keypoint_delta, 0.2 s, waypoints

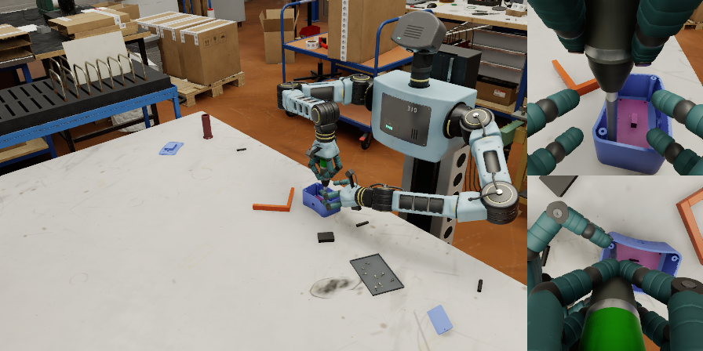R 155 774 1290, 0 100 0, -74 0 68, 0, tips 21 -3 126, 19 8 128, -19 10 129, -19 -13 130. L 166 837 1284, -66 29 69, 72 0 69, 54, tips 19 35 118, 19 -35 118, -19 -35 118, -19 35 118. Base. Camera 929, -3 51 86, 100 6 0

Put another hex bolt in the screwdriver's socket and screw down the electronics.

R503499498498501499498501499t497512492i500472481m500470479r500533478 L500500500503500503497500497t500500500i500500500m500500500r500500500 B500500500
